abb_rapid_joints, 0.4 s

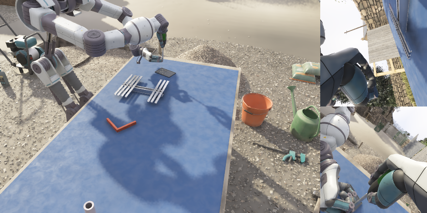R joints 100 18 -79 78 108 -57 -49, 743 186 292, 6 19 -98, -15 97 18, 21, tips 21 38 153, 34 78 155, 8 81 154. L joints 66 56 -81 112 -57 -43 47, 750 189 163, 95 25 -17, -29 91 -28, 0, tips 24 -49 133, 28 -64 136, 9 -56 79. Torso joints 495. Base. Camera 1220 -1434 968, -23 77 -59, 95 30 2
T_ROB_R: MoveAbsJ [99.7,18.0,-79.0,78.4,108.1,-56.9,-48.9], vmax, fine, tool0;
T_ROB_R: g_MoveTo 20.8;
T_ROB_R: Set_thumb [21.4,38.3,153.1];
T_ROB_R: Set_index [34.3,77.7,154.7];
T_ROB_R: Set_middle [8.2,81.2,153.7];
T_ROB_L: MoveAbsJ [66.1,56.1,-81.3,112.0,-56.7,-42.5,46.6], vmax, fine, tool0;
T_ROB_L: g_MoveTo 0.0;
T_ROB_L: Set_thumb [23.8,-49.2,133.4];
T_ROB_L: Set_index [27.9,-64.2,135.8];
T_ROB_L: Set_middle [9.0,-55.9,79.4];
Set_torso [495.2];
Set_base [0.0,0.0,0.0];

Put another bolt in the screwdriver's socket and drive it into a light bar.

T_ROB_R: MoveAbsJ [99.0,13.5,-76.5,69.1,115.4,-69.1,-66.5], vmax, fine, tool0;
T_ROB_R: g_MoveTo 6.2;
T_ROB_R: Set_thumb [23.4,60.1,146.1];
T_ROB_R: Set_index [32.0,66.2,150.5];
T_ROB_R: Set_middle [8.0,70.2,148.9];
T_ROB_L: MoveAbsJ [65.9,56.0,-81.4,111.8,-56.8,-42.5,46.8], vmax, fine, tool0;
T_ROB_L: Set_thumb [24.9,-54.8,130.3];
T_ROB_L: Set_index [28.8,-60.8,134.1];
T_ROB_L: Set_middle [9.1,-55.2,83.8];
Set_torso [496.4];
